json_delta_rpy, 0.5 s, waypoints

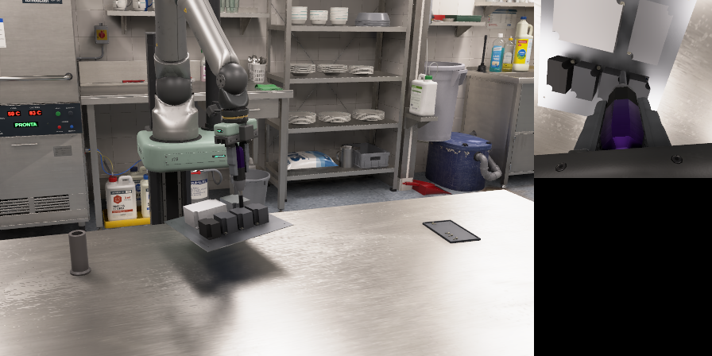R 481 84 220, 7 6 -100, -52 85 2, 31. Base. Camera 1755 -285 595, -90 31 -29, 32 95 2

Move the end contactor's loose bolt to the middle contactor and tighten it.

{"arm": {"position": {"x": 6.7, "y": -186.7, "z": 19.2}, "rotation": {"roll": -2.3, "pitch": 1.7, "yaw": -0.1}, "grip": 0.19}}
